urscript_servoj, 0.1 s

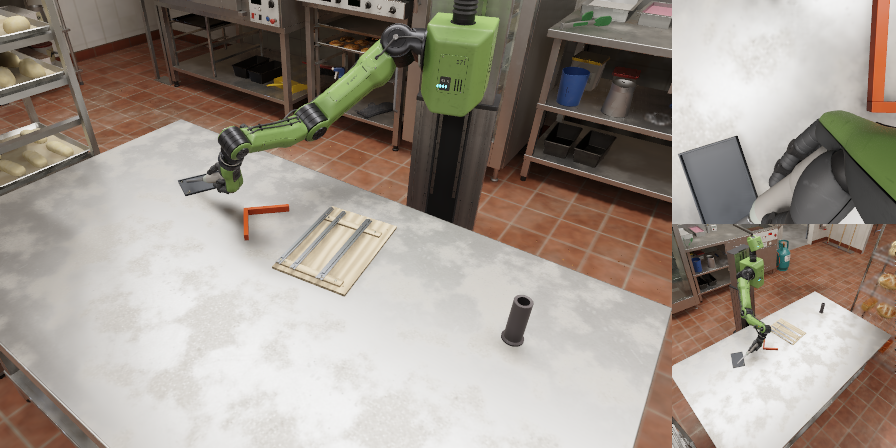R joints 38 38 61 -106 -112, 459 -602 68, -18 -88 -43, -12 46 -88, 22, tips 16 20 124, 24 57 125, 6 57 125, -11 44 57. Torso joints 613. Base. Camera 1528 187 845, -75 -29 -59, -36 93 0
servoj([0.6603, 0.6610, 1.0582, -1.8436, -1.9531])
rq_move(198)
set_thumb([0.016, 0.020, 0.124])
set_index([0.024, 0.057, 0.125])
set_middle([0.006, 0.057, 0.125])
set_ring([-0.011, 0.044, 0.057])
set_torso([0.613])
set_base([0.000, 0.000, 0.0000])

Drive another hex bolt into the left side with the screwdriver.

servoj([0.6543, 0.6618, 1.0633, -1.8477, -1.9609])
rq_move(237)
set_thumb([0.015, 0.041, 0.119])
set_index([0.022, 0.048, 0.121])
set_middle([0.006, 0.050, 0.122])
set_ring([-0.010, 0.044, 0.055])
set_base([0.000, 0.000, 0.0005])
